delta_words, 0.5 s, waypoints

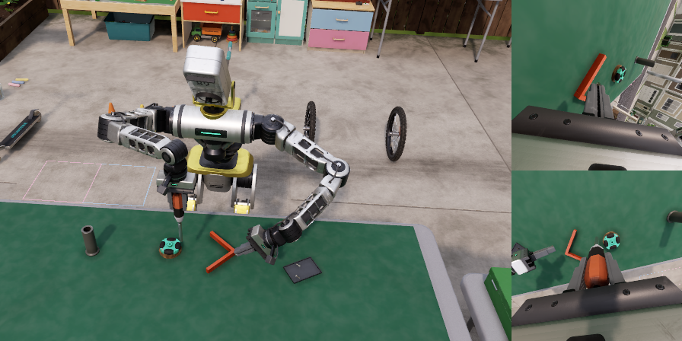R -194 1007 1078, 0 100 0, -100 0 9, 30. L 1 1209 1076, -78 62 9, -60 -79 14, 2. Base. Camera 1286, 3 62 78, 100 -5 0

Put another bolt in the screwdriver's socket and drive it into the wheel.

R right 0 tipaway 0 close 30 L left 70 up 8 near 4 tipnear 38 cw 23 tipleft 20 open 1 B500500500
